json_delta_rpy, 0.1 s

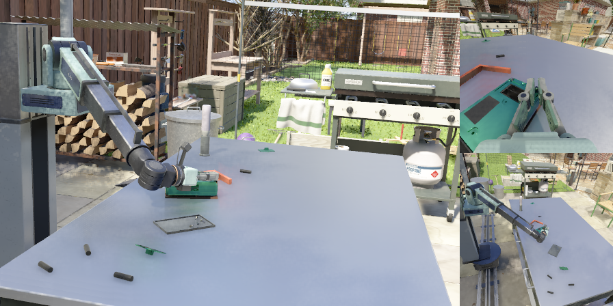R 747 -355 76, 63 76 -14, 77 -63 8, 6. Base. Camera 1145 -2028 555, -20 95 -23, 98 21 5

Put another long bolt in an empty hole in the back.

{"arm": {"grip": 0.06}}
